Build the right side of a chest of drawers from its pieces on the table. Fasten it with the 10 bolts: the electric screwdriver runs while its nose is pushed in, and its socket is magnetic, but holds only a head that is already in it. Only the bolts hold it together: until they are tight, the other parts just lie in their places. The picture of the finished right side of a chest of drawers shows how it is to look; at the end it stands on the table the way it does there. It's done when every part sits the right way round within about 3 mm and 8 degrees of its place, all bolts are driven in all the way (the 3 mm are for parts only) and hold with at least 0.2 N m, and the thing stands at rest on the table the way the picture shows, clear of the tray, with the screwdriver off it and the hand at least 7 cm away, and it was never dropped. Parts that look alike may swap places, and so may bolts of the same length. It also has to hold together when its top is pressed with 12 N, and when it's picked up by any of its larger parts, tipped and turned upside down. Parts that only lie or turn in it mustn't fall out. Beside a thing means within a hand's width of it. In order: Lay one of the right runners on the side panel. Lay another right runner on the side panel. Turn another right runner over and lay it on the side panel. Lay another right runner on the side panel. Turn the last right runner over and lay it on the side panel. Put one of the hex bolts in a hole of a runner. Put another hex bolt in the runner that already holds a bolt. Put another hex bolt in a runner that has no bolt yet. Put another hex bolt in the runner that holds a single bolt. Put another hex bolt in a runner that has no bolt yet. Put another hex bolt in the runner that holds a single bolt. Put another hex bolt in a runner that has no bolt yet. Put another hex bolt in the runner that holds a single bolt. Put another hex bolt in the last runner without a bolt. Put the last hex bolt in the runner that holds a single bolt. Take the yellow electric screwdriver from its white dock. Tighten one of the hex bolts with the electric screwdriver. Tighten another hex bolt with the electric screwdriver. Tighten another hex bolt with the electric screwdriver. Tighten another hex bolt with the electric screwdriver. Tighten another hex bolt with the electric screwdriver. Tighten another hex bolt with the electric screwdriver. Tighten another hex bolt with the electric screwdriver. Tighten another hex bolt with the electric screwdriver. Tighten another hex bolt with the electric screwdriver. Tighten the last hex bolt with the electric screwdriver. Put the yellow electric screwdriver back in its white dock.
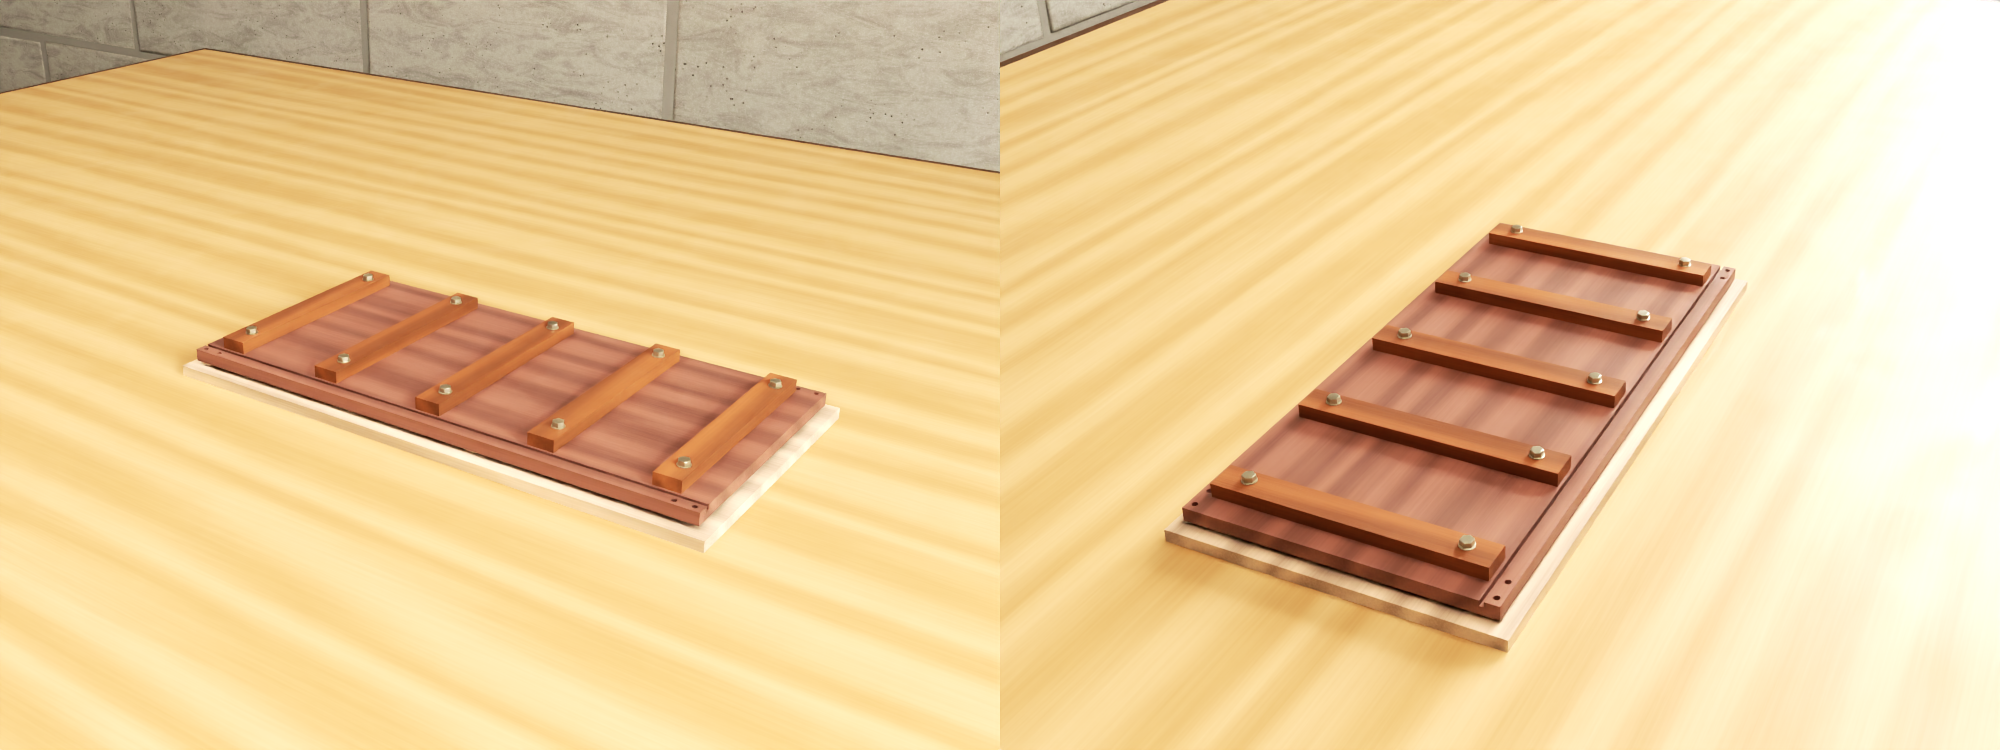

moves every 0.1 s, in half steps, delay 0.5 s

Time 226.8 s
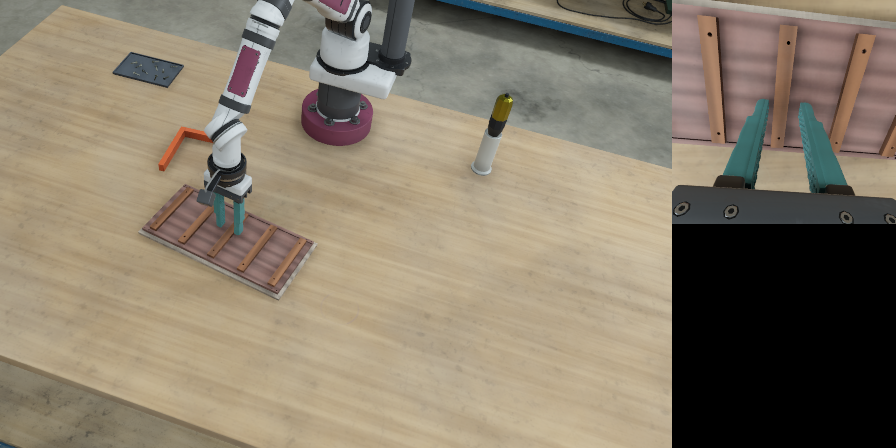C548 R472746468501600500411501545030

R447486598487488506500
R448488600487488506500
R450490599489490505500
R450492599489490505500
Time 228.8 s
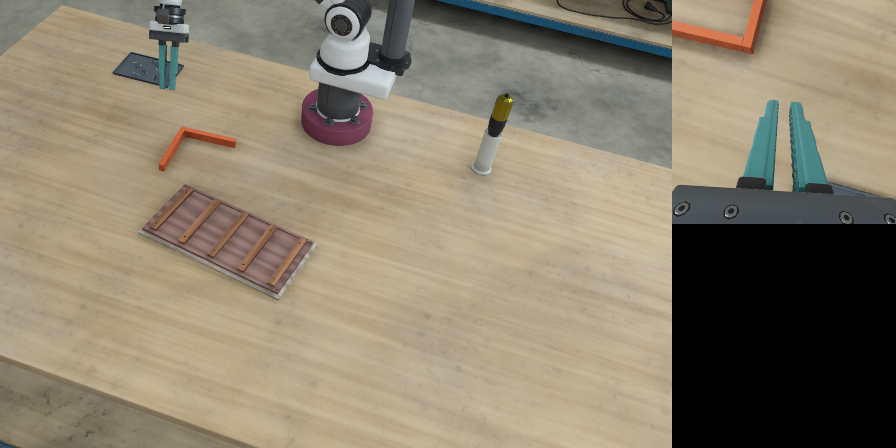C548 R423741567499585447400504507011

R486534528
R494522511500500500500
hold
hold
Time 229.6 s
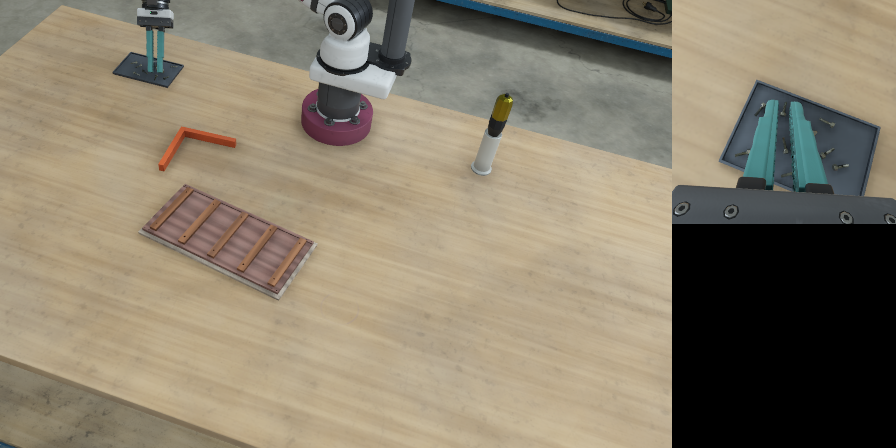C548 R412750590504578437400504499011

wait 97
R499500498500504500500
R499500498500510500500
R499502498500516500500
R500506500500522500500
R500510500500522500500
R500512500500514500500
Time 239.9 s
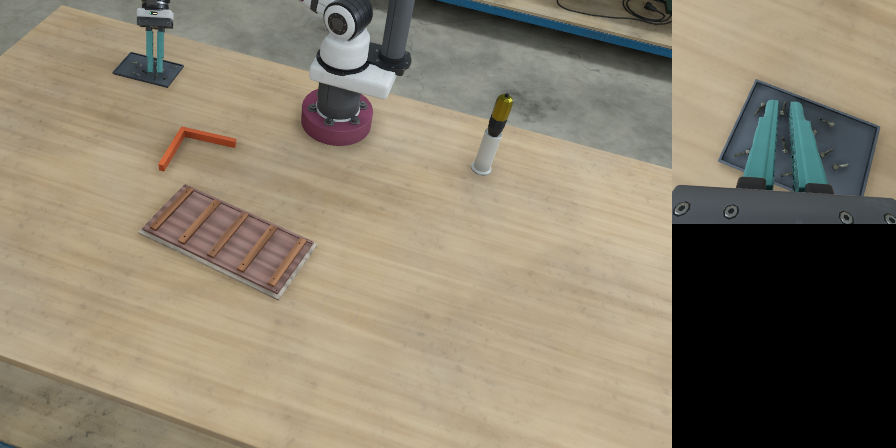C548 R412750590503578438400503499011

R501514502
hold
R500504500
R500504500502500499489
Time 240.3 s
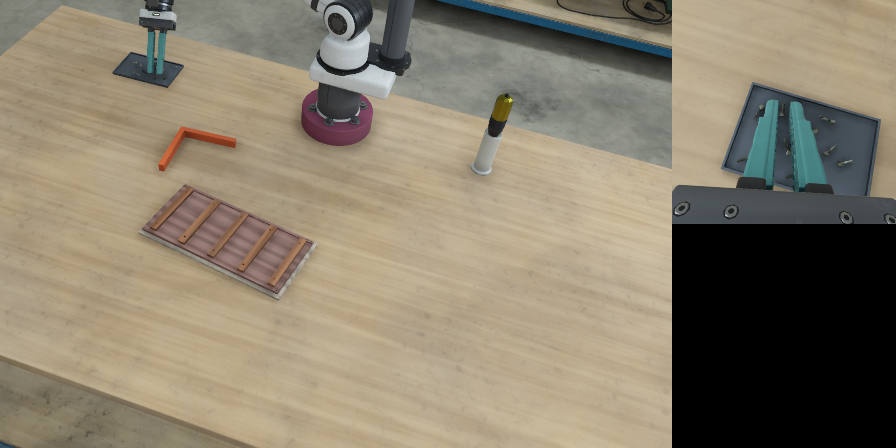C548 R412751590495578438401503512011

hold
hold
R502504499500500500500
hold
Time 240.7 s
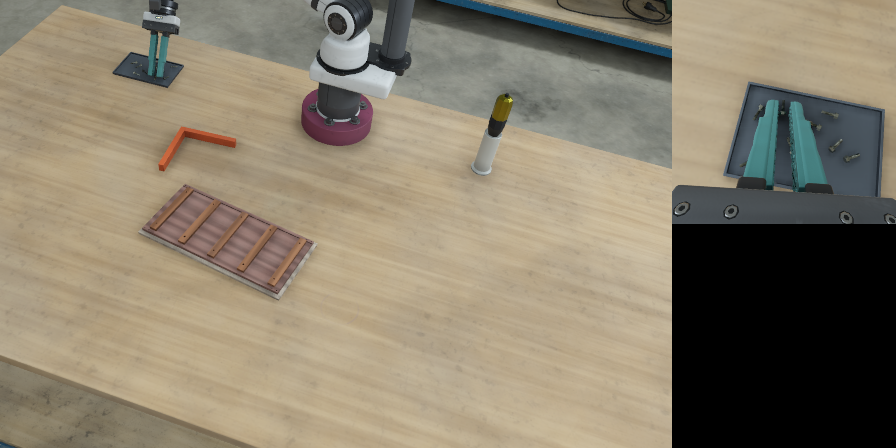C548 R412753589493578438401503516011

hold
hold
hold
hold
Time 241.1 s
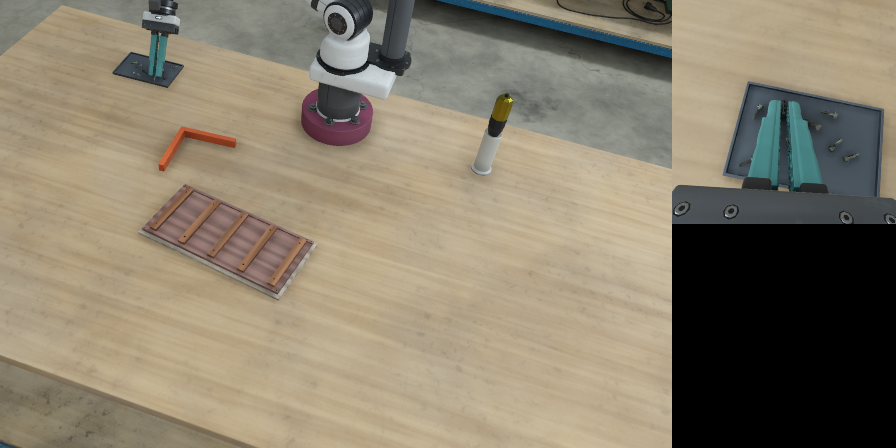C548 R412753590492578438401503516006

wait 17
R501492497504494500500
R503474492509486500500
R511462466515474500500
R526466431520464500500
R535472408524458500500
R538476400525456502500
R538478398523456503500
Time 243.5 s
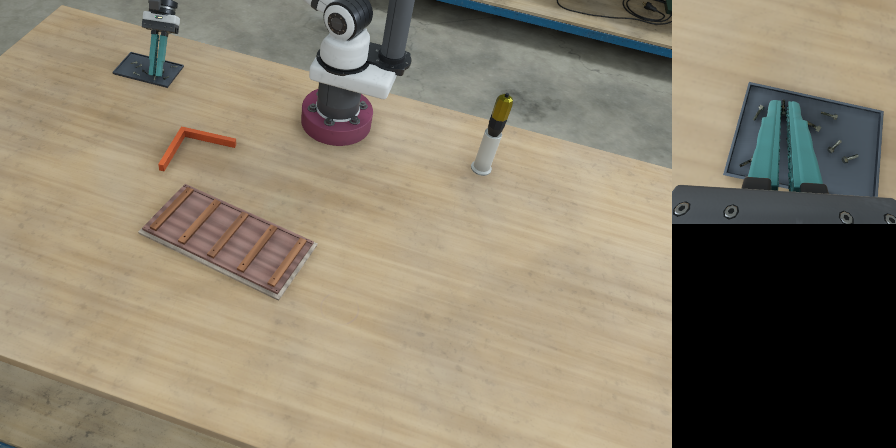C548 R412749588496581441401502510006

R539478397522456505500
R541480396521458508500
R543482395519458509500
R541484396517458510500
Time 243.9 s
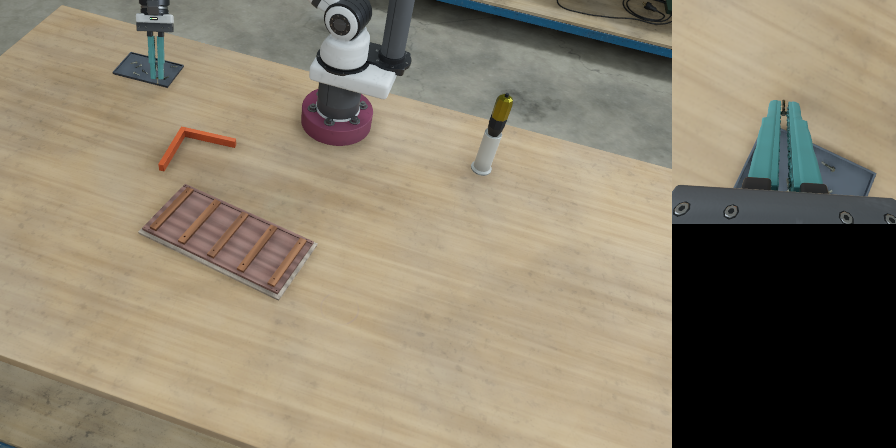C548 R419744571509590457402501481006

R540486399518458512500
R541488401517458514500
R544488402516458517500
R548488402513456518500
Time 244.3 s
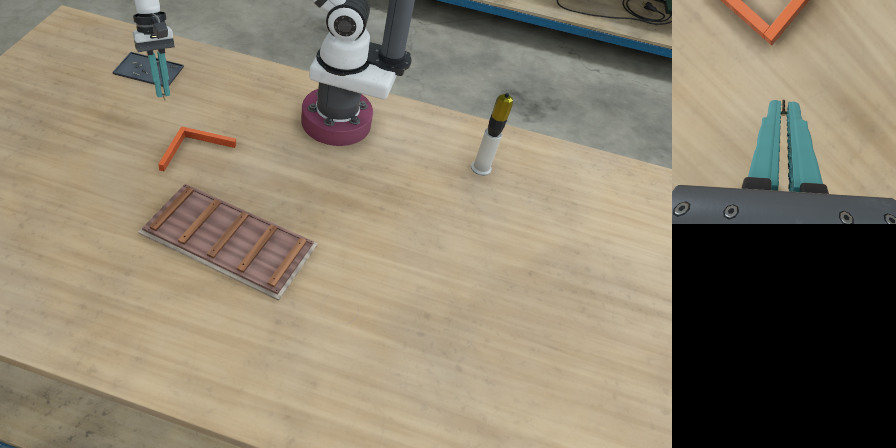C548 R425740552513596474410500456006

R552488400513456518500
R554490399511458519500
R554492401509458520500
R555492403507456521500
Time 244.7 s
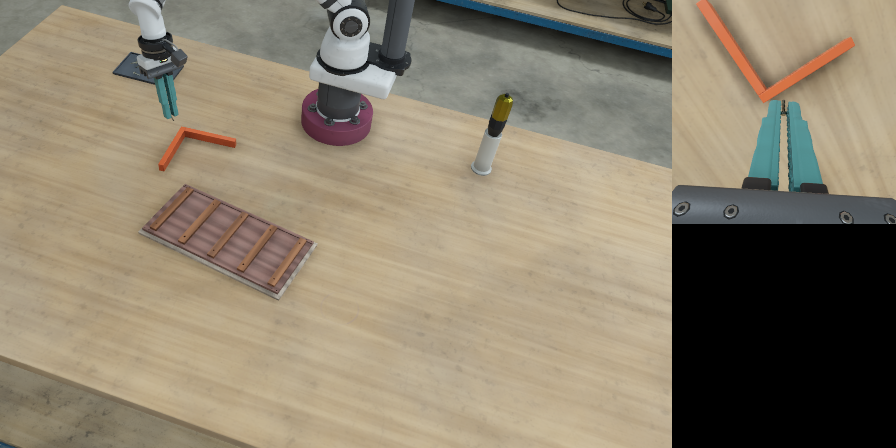C548 R433737532508599491427500432006

R555492403505456522500
R554494401504456523500
R558500400504456523500
R561502401502454523500
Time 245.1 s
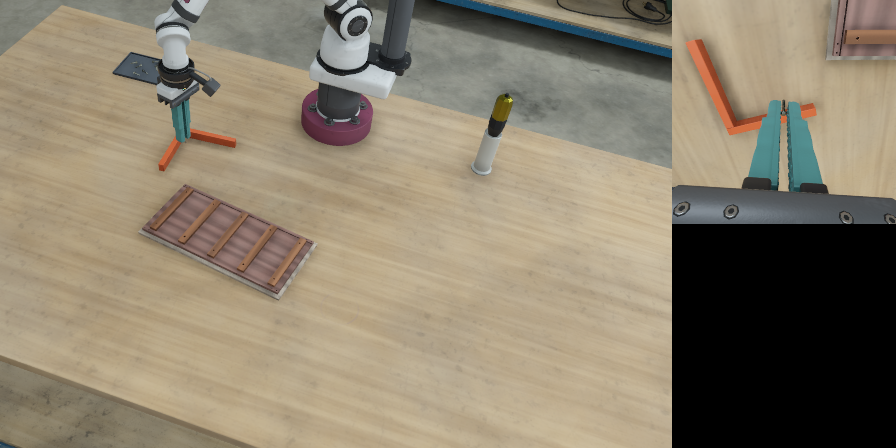C548 R443735512494600501452498413006

R564504403497454523500
R568506406495454524500
R570510407493454523500
R572512406493454523500
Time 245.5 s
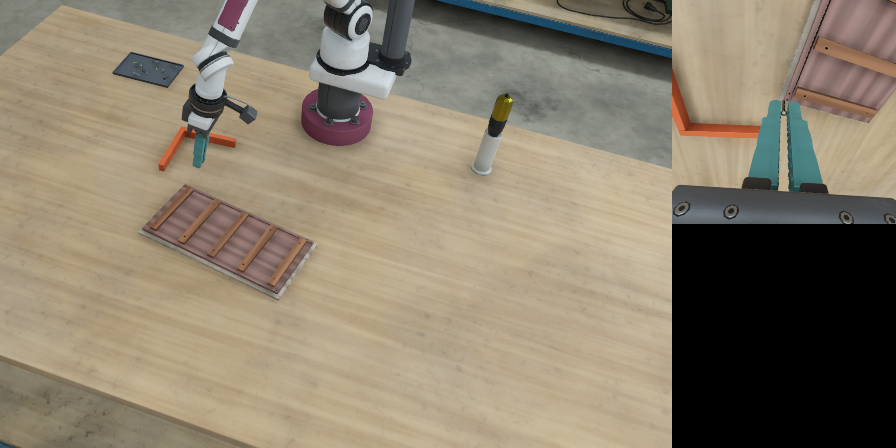C548 R455734489474597501485497401006

R572514406491454524500
R571514409488452523500
R569514410486452522500
R571514409485452520500
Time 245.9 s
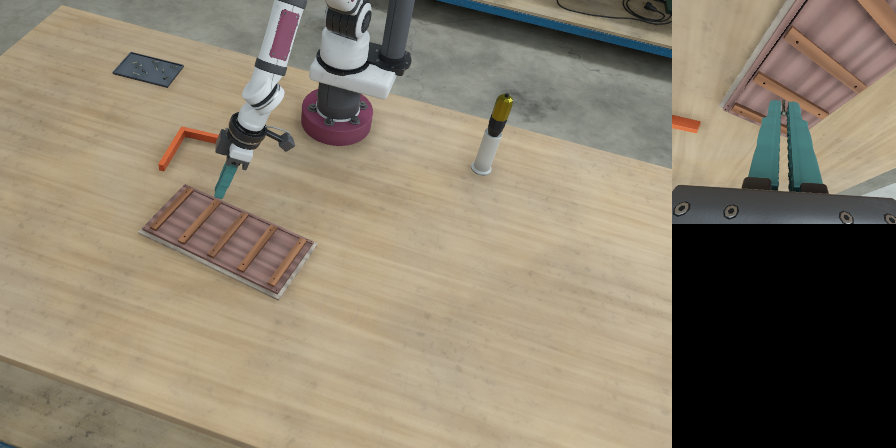C548 R466734472461591490514496401006

R572514406484454518500
R559520426485464515500
R537530455489476509500
R519526478
